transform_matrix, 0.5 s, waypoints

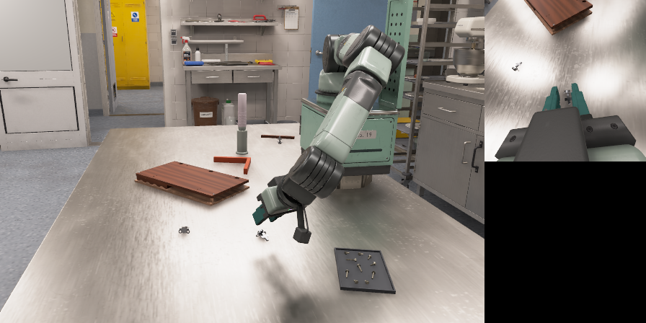R 321 366 56, 25 -70 -67, -94 -34 0, 26. Camera 513 1210 443, -16 -94 -29, -99 16 0
matrix: 0.226 -0.941 0.254 0.321 -0.629 -0.340 -0.699 0.366 0.744 -0.002 -0.669 0.056; gripper: 0.026

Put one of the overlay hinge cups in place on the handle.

matrix: 0.205 -0.943 0.260 0.321 -0.596 -0.331 -0.732 0.368 0.777 -0.005 -0.630 0.021
